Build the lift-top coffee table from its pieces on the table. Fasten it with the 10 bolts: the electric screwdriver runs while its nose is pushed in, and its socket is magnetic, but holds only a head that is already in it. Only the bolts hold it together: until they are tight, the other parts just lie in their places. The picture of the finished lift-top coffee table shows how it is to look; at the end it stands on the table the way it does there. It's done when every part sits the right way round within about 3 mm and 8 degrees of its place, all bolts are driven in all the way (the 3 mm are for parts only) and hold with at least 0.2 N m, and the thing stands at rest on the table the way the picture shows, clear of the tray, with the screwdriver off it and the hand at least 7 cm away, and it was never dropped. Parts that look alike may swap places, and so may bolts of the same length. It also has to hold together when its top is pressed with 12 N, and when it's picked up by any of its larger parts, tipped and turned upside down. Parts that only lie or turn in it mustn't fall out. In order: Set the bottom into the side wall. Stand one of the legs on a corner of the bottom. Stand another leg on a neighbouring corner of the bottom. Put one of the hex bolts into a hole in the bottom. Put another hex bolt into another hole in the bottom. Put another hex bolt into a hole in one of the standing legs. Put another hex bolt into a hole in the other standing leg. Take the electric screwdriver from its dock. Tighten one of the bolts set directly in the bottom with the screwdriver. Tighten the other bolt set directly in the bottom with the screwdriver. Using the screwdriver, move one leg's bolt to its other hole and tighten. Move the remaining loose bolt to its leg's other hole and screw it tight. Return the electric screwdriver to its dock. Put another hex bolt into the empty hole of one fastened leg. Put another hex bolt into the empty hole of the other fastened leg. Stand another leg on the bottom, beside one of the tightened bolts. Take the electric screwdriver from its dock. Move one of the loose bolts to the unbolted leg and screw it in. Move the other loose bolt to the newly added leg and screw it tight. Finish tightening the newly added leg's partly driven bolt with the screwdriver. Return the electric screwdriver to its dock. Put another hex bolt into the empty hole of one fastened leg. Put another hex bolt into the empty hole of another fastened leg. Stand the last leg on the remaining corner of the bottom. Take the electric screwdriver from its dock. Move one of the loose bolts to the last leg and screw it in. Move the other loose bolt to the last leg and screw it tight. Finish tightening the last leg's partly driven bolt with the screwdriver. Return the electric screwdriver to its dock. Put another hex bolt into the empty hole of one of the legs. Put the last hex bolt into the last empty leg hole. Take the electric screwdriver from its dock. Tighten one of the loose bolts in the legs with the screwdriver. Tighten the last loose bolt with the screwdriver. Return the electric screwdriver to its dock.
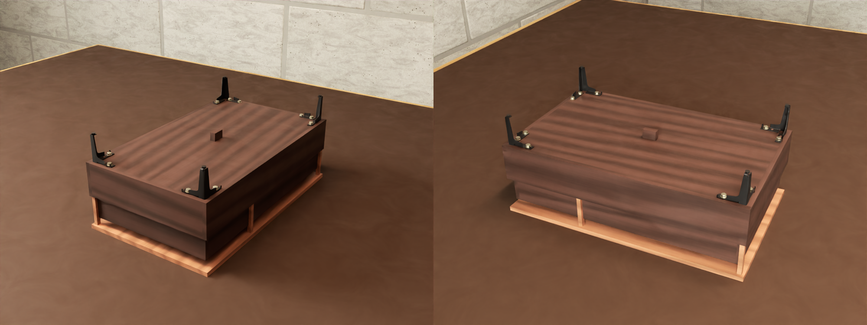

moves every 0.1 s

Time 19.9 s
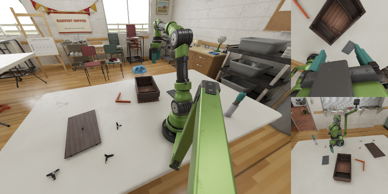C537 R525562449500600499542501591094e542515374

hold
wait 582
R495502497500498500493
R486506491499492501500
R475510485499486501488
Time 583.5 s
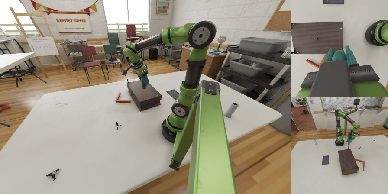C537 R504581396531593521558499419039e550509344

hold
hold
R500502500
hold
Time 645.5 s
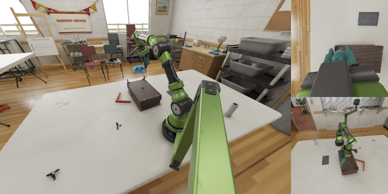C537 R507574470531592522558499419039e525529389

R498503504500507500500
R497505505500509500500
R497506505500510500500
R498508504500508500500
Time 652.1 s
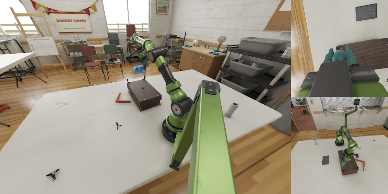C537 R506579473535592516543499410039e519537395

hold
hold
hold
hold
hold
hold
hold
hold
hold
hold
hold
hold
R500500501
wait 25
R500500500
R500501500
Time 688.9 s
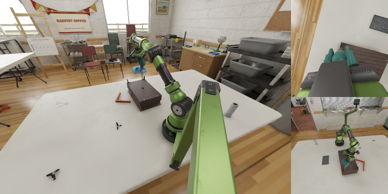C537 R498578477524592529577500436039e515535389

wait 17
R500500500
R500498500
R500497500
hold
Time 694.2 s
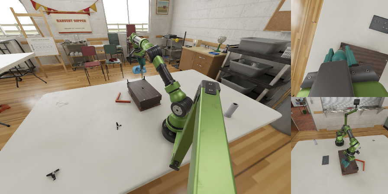C537 R498577477525592529577500436039e515535390

hold
hold
hold
hold
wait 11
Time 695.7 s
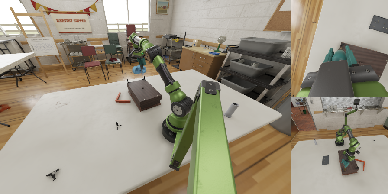C537 R498577477525592529577500436039e515535390

R500501500
R500502500
R500503500
R500503499
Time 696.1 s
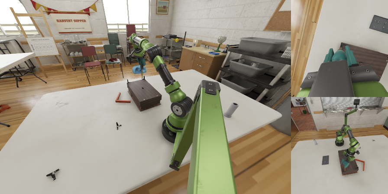C537 R498578477525592529577500436039e515535390

R500503500
R500504500
hold
hold
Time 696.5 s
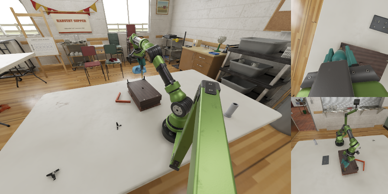C537 R498578477524592529577500436039e515534389

R499502500
hold
hold
hold
R500502500
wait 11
Re496501498
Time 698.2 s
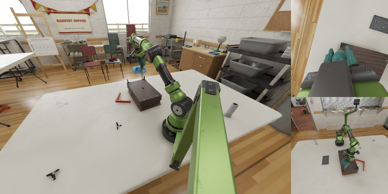C537 R498578477525592529577500436039e515535389

hold
hold
R500503500
hold
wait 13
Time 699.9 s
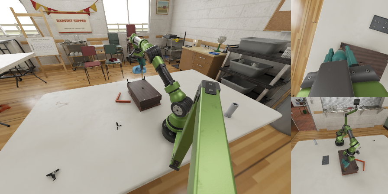C537 R498578477525592529577500436039e514535389

hold
hold
R500501500
R500499500
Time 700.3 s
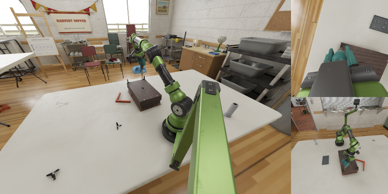C537 R498578477525592529577500436039e514535389

R500499500500500500500
hold
hold
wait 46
R500498499
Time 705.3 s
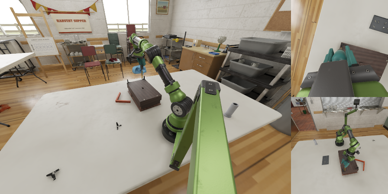C537 R498578477525592529577500436039e514535389

hold
hold
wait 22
R500501500
R500502500
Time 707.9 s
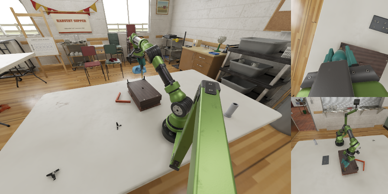C537 R498578476525592529577500436039e514535389

R500502500
hold
R500500500
hold
hold
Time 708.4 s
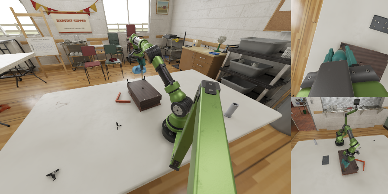C537 R498579477525592529577500436039e514535389

R500500500
hold
hold
R500500499
hold
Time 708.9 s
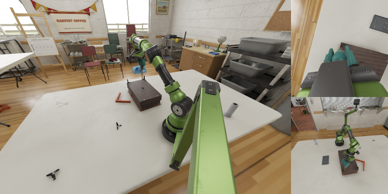C537 R498579476525592529577500436039e514535389

hold
hold
R500500500
hold
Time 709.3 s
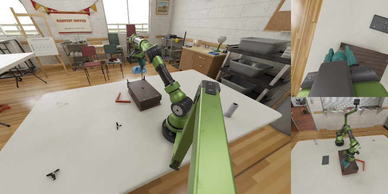C537 R498579476525592529577500436039e514534388

hold
hold
R500500500
hold
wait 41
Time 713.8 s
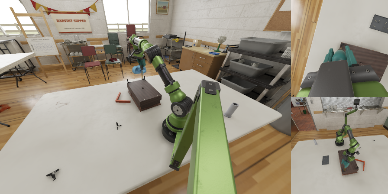C537 R498580476525592529577500436039e514534388

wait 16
R499500500
R498500499
R498500498
R497500498
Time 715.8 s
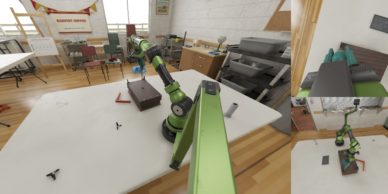C537 R497580476525592530577500436039e513534388

R497500498
hold
R499501499
hold
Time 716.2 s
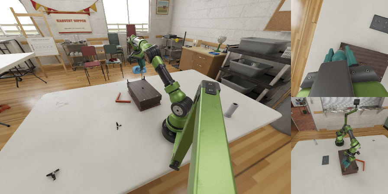C537 R497580476526592530577499436039e513534388

hold
R500500500
R501500500
R502500501
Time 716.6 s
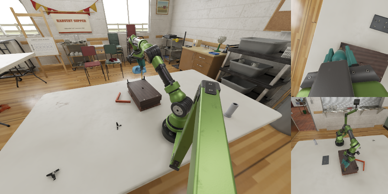C537 R497580476525592530577500436039e513534388

hold
hold
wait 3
Re496502499
hold
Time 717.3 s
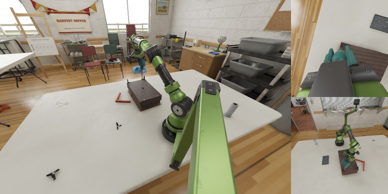C537 R498580476524592529577500436039e513535388

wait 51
R500501500
R500502500
R500503500
hold
R500503500
hold
R500504500
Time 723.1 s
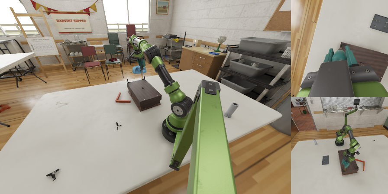C537 R498580476525592530577500436039e512535388

hold
hold
hold
hold
R500504500
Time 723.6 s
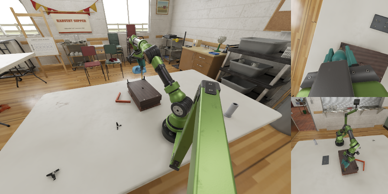C537 R498580476525592530577500436039e512535388

hold
hold
hold
hold
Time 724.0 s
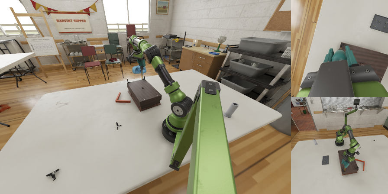C537 R498581476525592530577500436039e512535388

R500504500
hold
hold
hold
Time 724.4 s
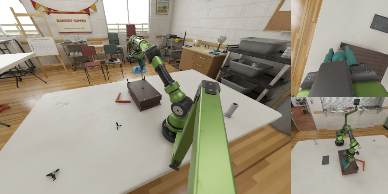C537 R498581476525592530577500436039e512535388

hold
hold
hold
R500504500
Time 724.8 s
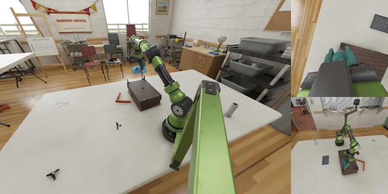C537 R498581476525592530577500436039e512535388

hold
hold
hold
hold
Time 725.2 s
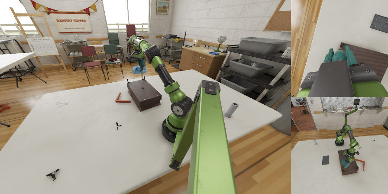C537 R498581476525592530577500436039e512535388

hold
hold
R500504500
hold
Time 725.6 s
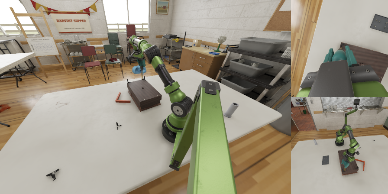C537 R498581476525592530577500436039e512535388

hold
hold
hold
hold
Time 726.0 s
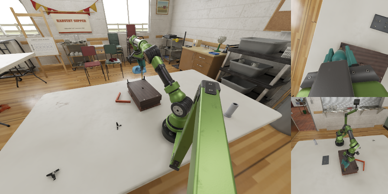C537 R498581476525592530577500436039e512535388

hold
hold
hold
hold
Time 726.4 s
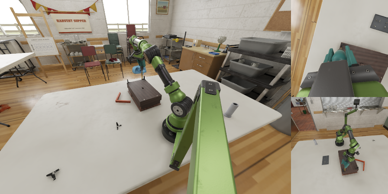C537 R498581476525592530577500436039e512535388

R500504500
hold
hold
hold
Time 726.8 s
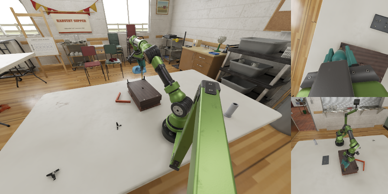C537 R498581476525592530577500436039e512535388

hold
hold
hold
hold
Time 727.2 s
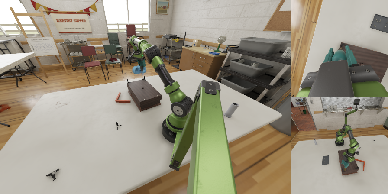C537 R498581476525592530577500436039e512535388

hold
hold
hold
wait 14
R500504500
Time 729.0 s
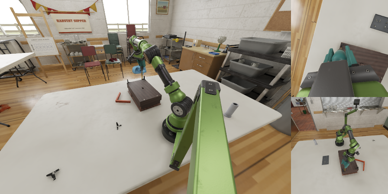C537 R498581476525592530577500436039e512535388

hold
hold
hold
hold
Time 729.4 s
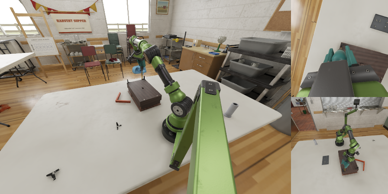C537 R498581476525592530577500436039e512535388

hold
hold
hold
hold
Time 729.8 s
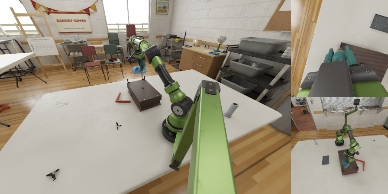C537 R498581476525592530577500436039e512535388

hold
hold
hold
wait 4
R499504500
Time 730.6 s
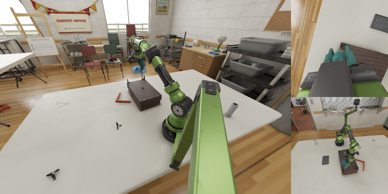C537 R498581476525592530577500436039e512535388

hold
hold
R500503499
hold
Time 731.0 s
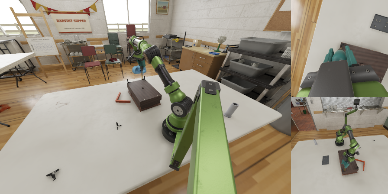C537 R498582476525592530577500436039e512535388

hold
hold
hold
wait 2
R500504500
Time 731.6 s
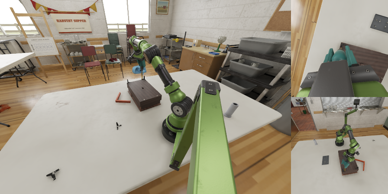C537 R498582476525592530577500436039e512534387

hold
hold
hold
hold
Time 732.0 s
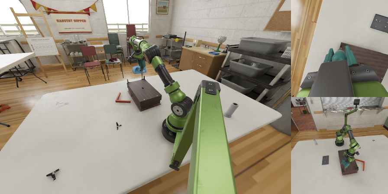C537 R498582476525592530577500436039e512535388

hold
hold
hold
hold
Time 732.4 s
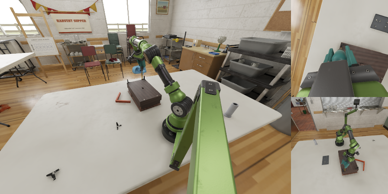C537 R498582476525592530577500436039e512535388

hold
hold
hold
hold
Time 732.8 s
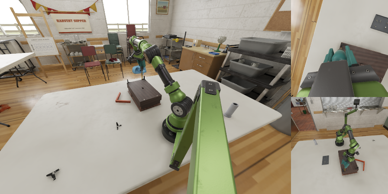C537 R498582476524592530578500437039e513534387

hold
hold
hold
hold
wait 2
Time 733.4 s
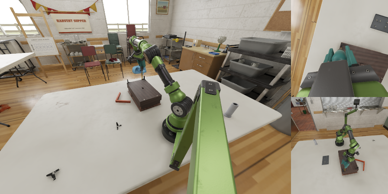C537 R498582476525592530577500437039e512535388

hold
R499501499
R499499499500498500500
R499499500500495500500
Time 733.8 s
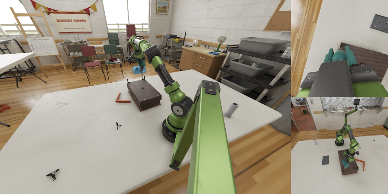C537 R498581476525592530577500437039e513534387

R499499500499495500500
R500498500499499500500
R500497499
R500496499500501500500
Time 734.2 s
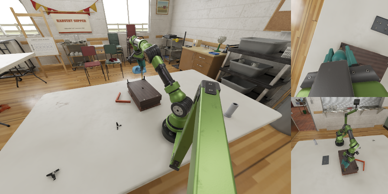C537 R498581476524592531580500440039e513534387

hold
R500496499
R501497500
R500496500
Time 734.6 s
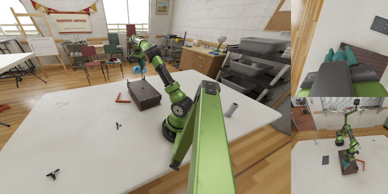C537 R498580476524592530580499440039e513534387

hold
R500498500
hold
hold
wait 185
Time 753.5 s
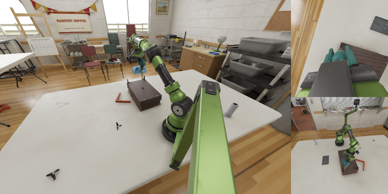C537 R498579476524592531580500440039e513534387

R500497500
R500488500
R497480498
R487481492500497500500
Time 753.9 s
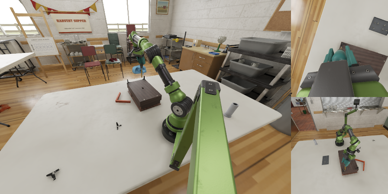C537 R497574476524592531580500440039e513534388

R477489485500495500500
R467497478500492500500
R462503474500491500500
R460504473499491501500
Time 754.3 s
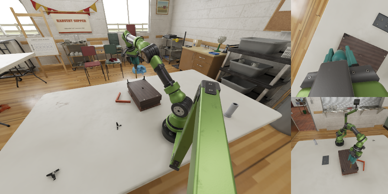C537 R482573466520592533587500450039e510532382

R463503475499491501500
R470502479499493500500
R478501484500495500500
R488500492
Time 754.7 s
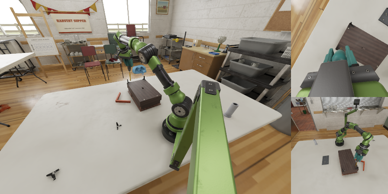C537 R470574458516593534591500458039e507531377

hold
R500500500
hold
hold
hold
